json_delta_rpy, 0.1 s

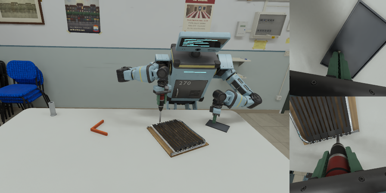R 386 -271 188, -1 0 -100, 39 -92 0, 37. L 336 139 15, 1 -1 -100, 94 -35 1, 2. Base. Camera 1411 -408 654, -92 2 -38, 1 100 2

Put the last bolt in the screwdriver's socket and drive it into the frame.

{"right": {"position": {"x": 0.4, "y": -0.3, "z": -1.5}, "grip": 0.24}, "left": {"grip": 0.03}}
